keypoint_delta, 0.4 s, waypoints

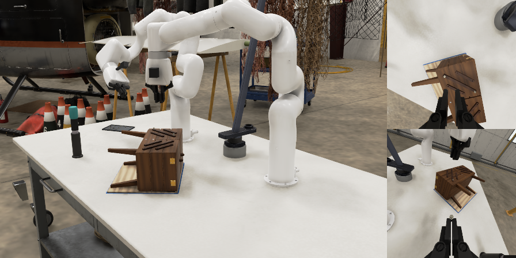R -325 374 1929, 44 50 -75, -75 -26 -61, 2. L -140 345 1687, 0 100 0, 95 0 -32, 12. Camera 635, 0 27 96, 100 2 0

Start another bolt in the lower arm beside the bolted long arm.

R560524450506467484509478493 L452481570500500520500500479
